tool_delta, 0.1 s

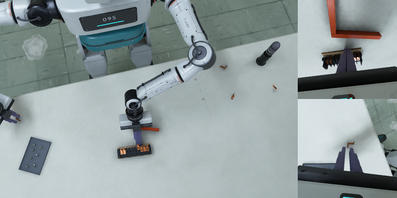R -579 1226 269, 0 100 0, 40 0 92, 14. L -37 1254 171, 6 86 -50, 99 0 13, 0. Base. Camera 1278, 1 96 28, 100 -1 0

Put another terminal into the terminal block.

R500500500 L498501502 B500500500
